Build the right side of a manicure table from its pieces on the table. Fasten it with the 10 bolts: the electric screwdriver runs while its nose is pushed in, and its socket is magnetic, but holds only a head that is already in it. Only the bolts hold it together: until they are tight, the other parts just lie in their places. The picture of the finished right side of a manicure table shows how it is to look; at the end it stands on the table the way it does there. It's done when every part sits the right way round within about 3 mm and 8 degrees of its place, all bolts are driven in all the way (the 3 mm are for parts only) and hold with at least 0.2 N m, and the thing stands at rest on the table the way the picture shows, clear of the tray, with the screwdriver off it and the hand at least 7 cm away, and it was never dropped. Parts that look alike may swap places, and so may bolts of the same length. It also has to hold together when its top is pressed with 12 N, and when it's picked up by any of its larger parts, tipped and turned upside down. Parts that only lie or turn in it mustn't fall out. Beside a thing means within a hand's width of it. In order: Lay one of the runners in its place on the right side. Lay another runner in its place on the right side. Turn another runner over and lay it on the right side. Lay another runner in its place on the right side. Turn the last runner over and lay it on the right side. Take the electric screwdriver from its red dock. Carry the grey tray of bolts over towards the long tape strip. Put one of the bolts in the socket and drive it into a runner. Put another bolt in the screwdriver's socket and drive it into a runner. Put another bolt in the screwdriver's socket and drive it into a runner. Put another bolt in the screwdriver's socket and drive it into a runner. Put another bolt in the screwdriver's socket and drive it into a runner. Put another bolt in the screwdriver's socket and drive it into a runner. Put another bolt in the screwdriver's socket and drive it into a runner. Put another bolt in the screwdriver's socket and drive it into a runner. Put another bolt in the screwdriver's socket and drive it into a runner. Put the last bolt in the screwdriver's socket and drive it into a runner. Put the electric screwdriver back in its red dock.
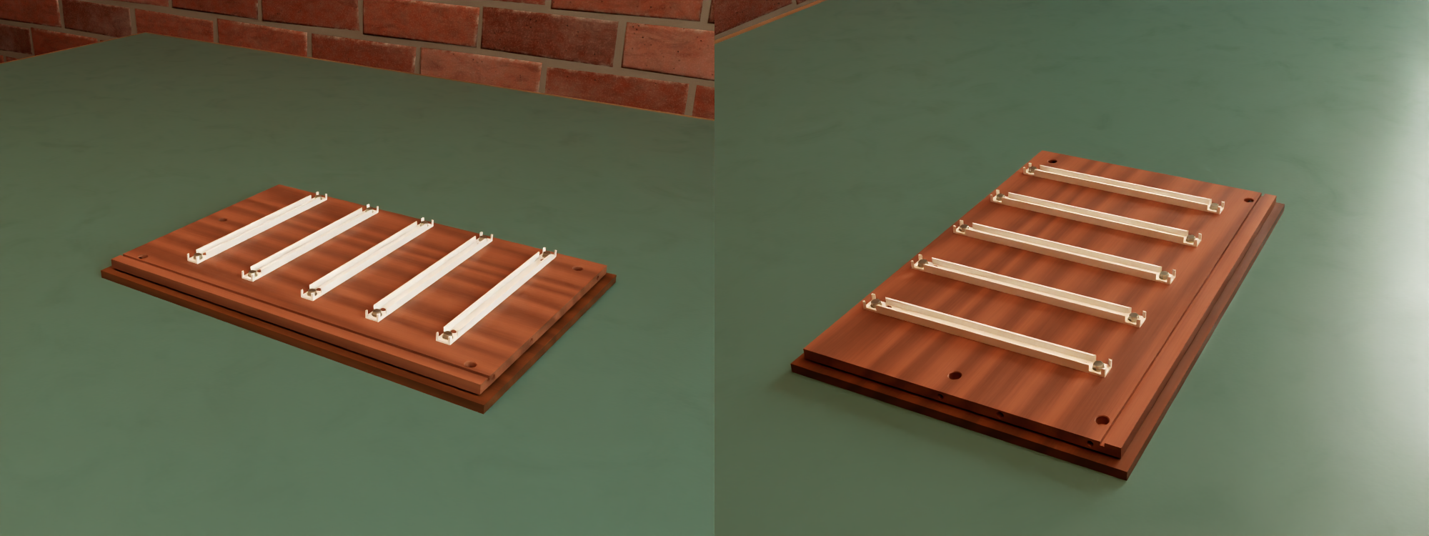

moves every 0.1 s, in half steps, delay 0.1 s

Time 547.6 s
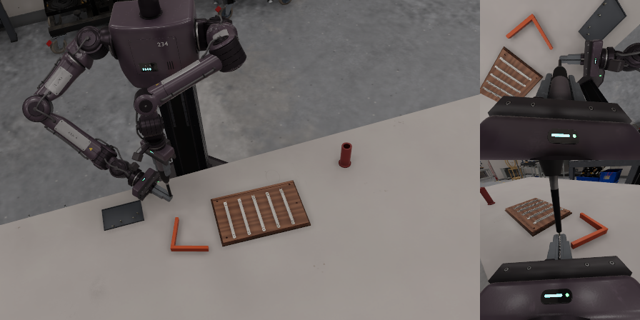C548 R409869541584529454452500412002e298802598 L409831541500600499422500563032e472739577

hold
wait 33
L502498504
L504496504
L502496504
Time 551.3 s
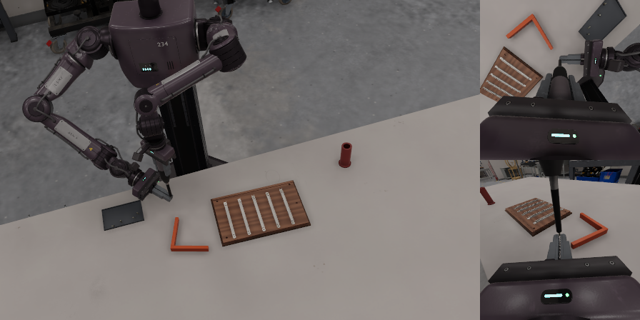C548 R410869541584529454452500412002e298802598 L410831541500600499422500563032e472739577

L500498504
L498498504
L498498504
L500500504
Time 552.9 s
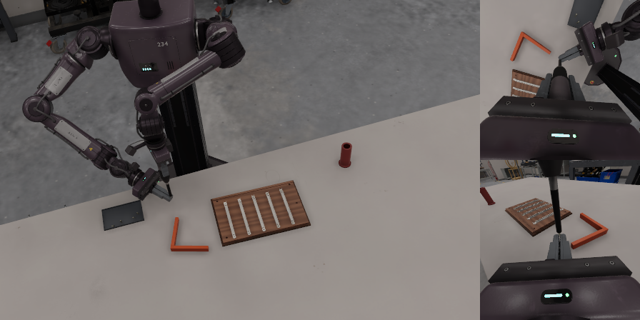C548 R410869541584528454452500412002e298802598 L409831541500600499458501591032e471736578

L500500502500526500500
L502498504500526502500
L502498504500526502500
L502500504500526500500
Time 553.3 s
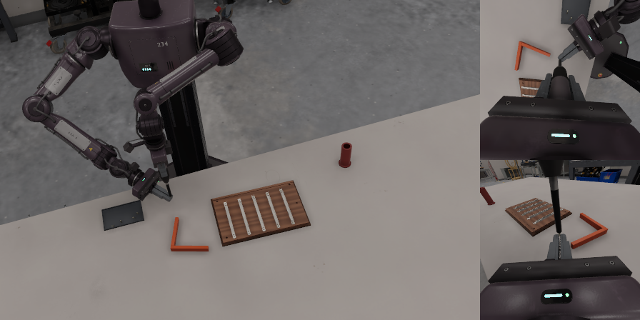C548 R409869541584528454452500412002e298802598 L409831541499600499478500597032e470734579

L502500502500526500500
L502498502500526500500
L502498502500528500500e490492503
L500498504500528500500
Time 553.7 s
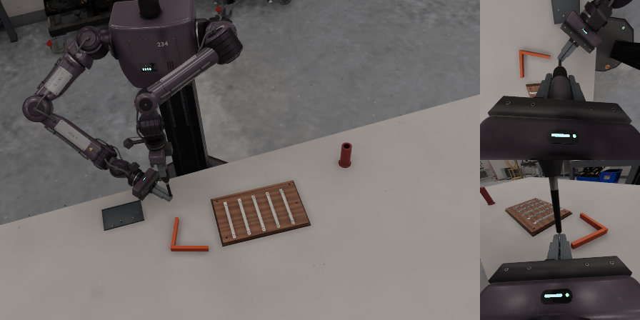C548 R410869541584528454452500412002e298802598 L409831541499600500498500600032e469733579

L502498506500526500500
L502498504500526500500
L502498504500520502500
L502498502500498500500
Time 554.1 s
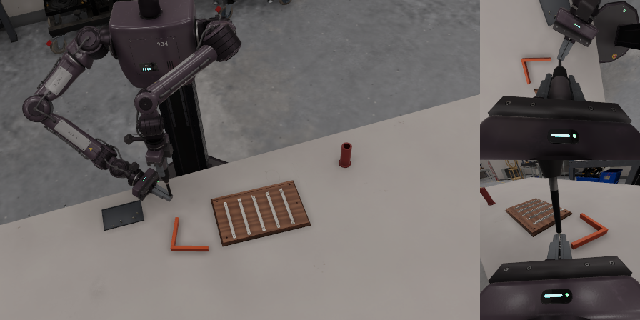C548 R410869541584528454452500412002e298802598 L409831541499600500519500598032e468731580

L502498502500482500500
L502498502500492500500
L502498502500504500500
L502498504500506500500
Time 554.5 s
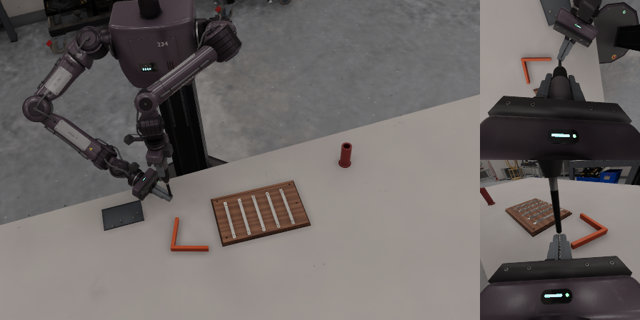C548 R410869541584528454452500412002e298802598 L409831541499600500516500599032e468731580

hold
hold
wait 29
L500494502
hold
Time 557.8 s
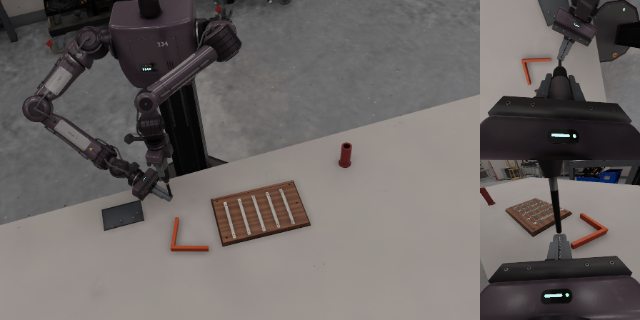C548 R410869541584528454452500412002e298802598 L409831541499600500519500598032e468731580

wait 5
L502496504
hold
hold
hold
hold
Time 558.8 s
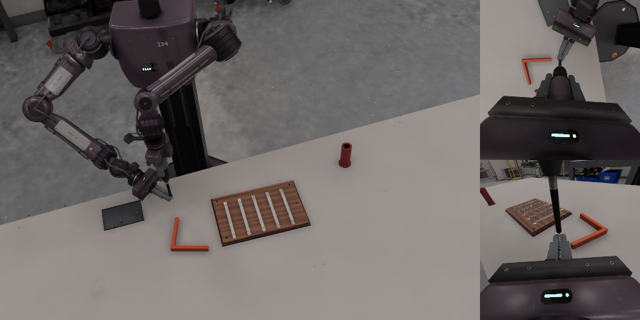C548 R410869541584528454452500412002e298802598 L409831541499600500519500598032e468731580

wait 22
L502498502
L502500502
L502502502500496500500
L502500502500484500500
L502500504500476500500e498506498
L502498504500474500500
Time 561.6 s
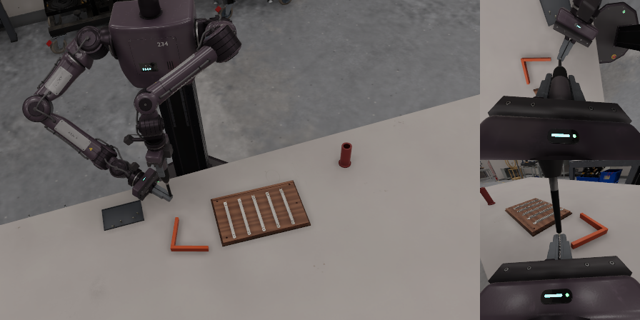C548 R410869541584528454452500412002e298802598 L409831541500600500513500599032e468732580

L502498504500474500500
L502498504500472502500
L502498504500472502500
R502496502 L502498504500474500500
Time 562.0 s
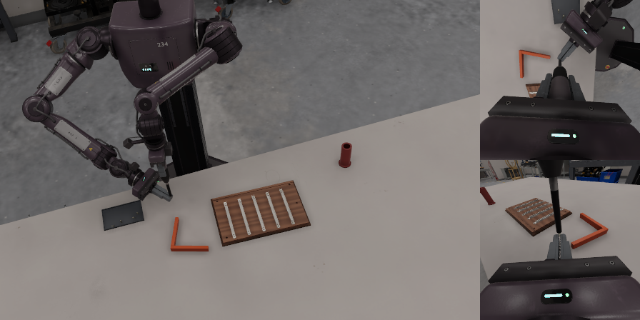C548 R409869541584528454452500412002e297802598 L409831541499600499492500600032e469733579

L500500502500474500500
L500500502500474500500
L502500502500474500500e498506496
L502500502500472502500
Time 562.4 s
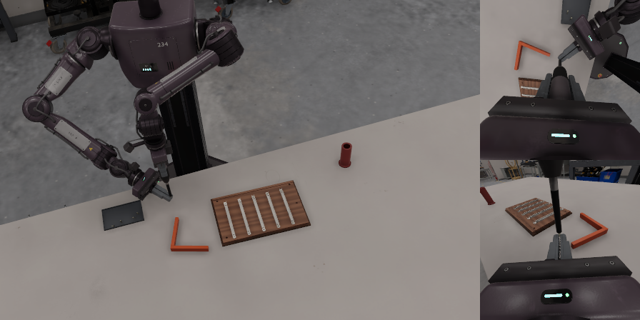C548 R409869541584529454452500412002e297802598 L409831541500600499472501596032e470735579

L502500504500472502500
L502500504500474500500
L502500504500474500500
L502500502500474500500
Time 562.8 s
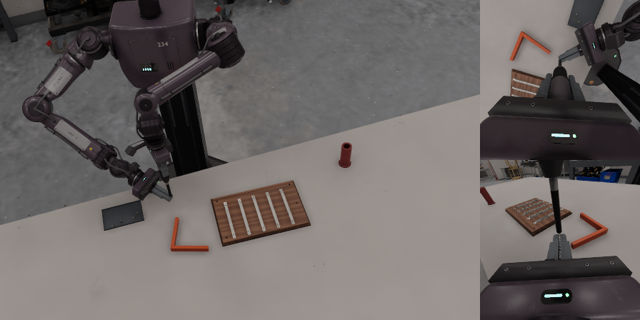C548 R410869541584529454452500412002e297802598 L409831541500600499452501588032e471736578

L502498502500474500500
L502500502500474502500
L502500502500472502500e500506498
L502500502500472500500
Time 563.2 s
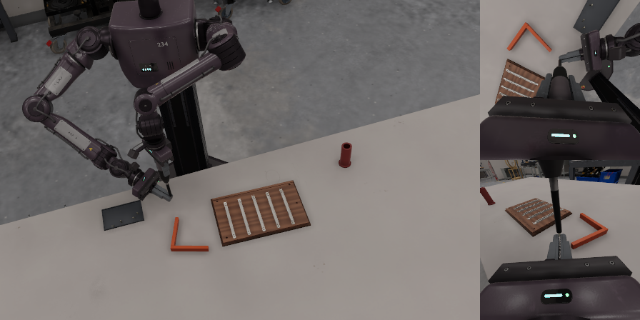C548 R409869541584529454452500412002e297802598 L409831541500600499435501576032e471738577

L502498502500474500500
L500498502500474502500
L502498502500484500500
L502498504500506500500
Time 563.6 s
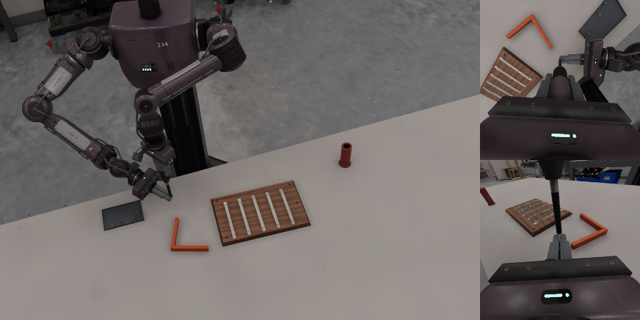C548 R410869541584528454452500412002e297802598 L409831541500600499421500561032e472739577

L502498504500516500500
L502496502500506500500
L502496502500496500500
L502498502500494500500
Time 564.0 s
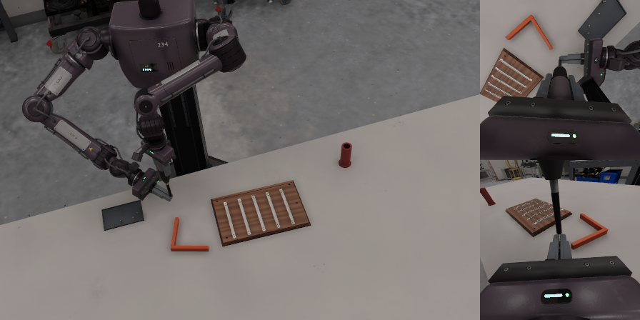C548 R410869541584528454452500412002e297802598 L410831541500600499423500564032e472739577

hold
L502496502
hold
hold
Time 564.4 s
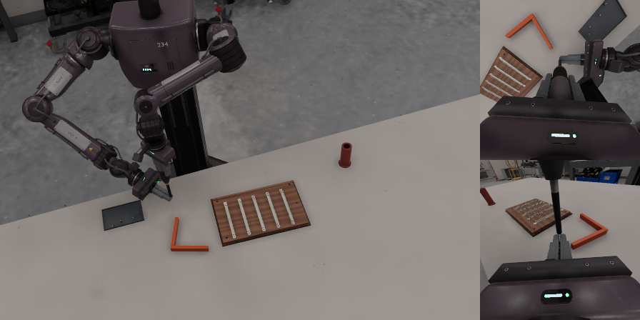C548 R410869541584528454452500412002e297802598 L410831541500600500422500562032e472739577

hold
hold
hold
hold
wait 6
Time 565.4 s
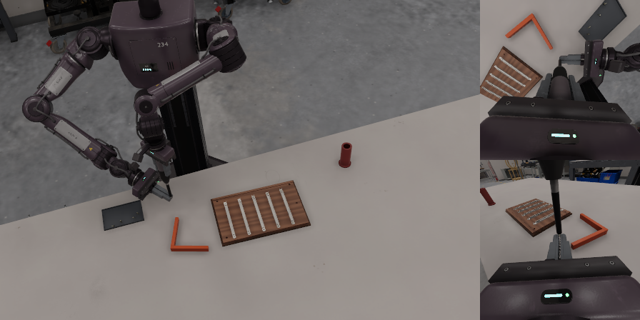C548 R410869541584528454452500412002e297802598 L410831541500600500422500562032e472739577

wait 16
L502498502
R502500502500500500514 L502500504
R502500502500500500512 L502500504498500500500
hold
hold
hold
